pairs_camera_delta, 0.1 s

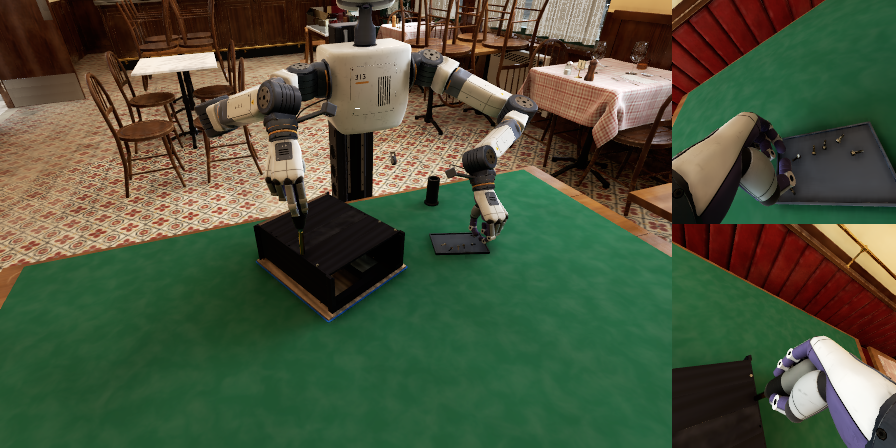R -76 -40 836, 12 82 57, 4 57 -82, 24, tips 14 24 124, 24 60 126, 6 65 126, -10 43 56, -22 42 51. L 399 43 1104, -11 86 50, -34 -51 79, 1, tips 18 -35 106, 18 -59 108, 6 -43 74, -10 -40 66, -21 -39 60. Base. Camera 1441, -4 -83 -55

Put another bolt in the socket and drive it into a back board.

R: position x=+0 y=+4 z=+3 rotation rx=+0.1 ry=+0.2 rz=+0.2 grip=-15 thumb thumb_x=+1 thumb_y=+31 thumb_z=-11 index index_x=-2 index_y=-10 index_z=-3 middle middle_x=-1 middle_y=-19 middle_z=-9 ring ring_x=+0 ring_y=+0 ring_z=+0 little little_x=+0 little_y=+0 little_z=+0 | L: position x=+0 y=+0 z=+0 rotation rx=+0.0 ry=+0.0 rz=+0.1 grip=-1 thumb thumb_x=+0 thumb_y=+0 thumb_z=+0 index index_x=+0 index_y=+0 index_z=+0 middle middle_x=+0 middle_y=+0 middle_z=+0 ring ring_x=+0 ring_y=+0 ring_z=+0 little little_x=+0 little_y=+0 little_z=+0
